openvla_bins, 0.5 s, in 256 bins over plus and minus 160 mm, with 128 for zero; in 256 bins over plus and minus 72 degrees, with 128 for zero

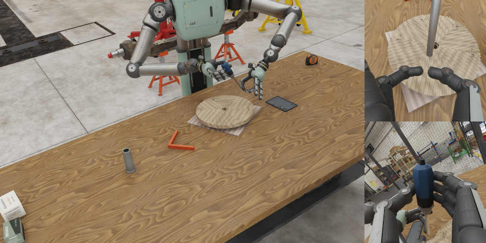R 220 -258 1784, 70 20 -69, -51 81 -28, 25, tips 0 -23 145, 23 20 147, 0 19 146, -23 19 146. L 328 -161 1899, -60 80 4, -51 -42 76, 7, tips 0 14 129, 23 -102 129, 0 -11 131, -23 -102 130. Base. Camera 1801, -11 -84 -53

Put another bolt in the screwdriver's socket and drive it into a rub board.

134 108 149 112 101 128 20 128 128 128 128 128 128 128 128 128 128 128 128 197 124 136 135 137 110 20 128 129 128 128 128 128 128 127 128 128 128 128 128 128 128
